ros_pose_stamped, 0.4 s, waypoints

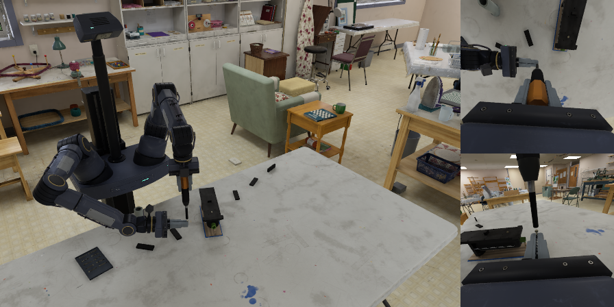R 577 57 137, 43 89 -12, 90 -43 -1, 2. L 583 64 318, -1 0 -100, 43 90 0, 28. Base. Camera 1545 -437 1081, -70 52 -50, 59 81 1
right_pose: {position: {x: 0.5772, y: 0.0567, z: 0.1372}, orientation: {x: -0.634, y: -0.396, z: -0.561, w: 0.355}}
right_gripper: {position: 0.0017}
left_pose: {position: {x: 0.5826, y: 0.0642, z: 0.3179}, orientation: {x: -0.218, y: -0.976, z: 0.000, w: 0.003}}
left_gripper: {position: 0.0282}
base: {forward: 0.0000, left: 0.0000, turn_left: 0.000}

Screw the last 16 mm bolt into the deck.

right_gripper: {position: 0.0002}
left_pose: {position: {x: 0.5830, y: 0.0650, z: 0.3112}, orientation: {x: -0.218, y: -0.976, z: 0.000, w: 0.003}}
left_gripper: {position: 0.0000}
base: {forward: -0.0001, left: -0.0002, turn_left: 0.000}
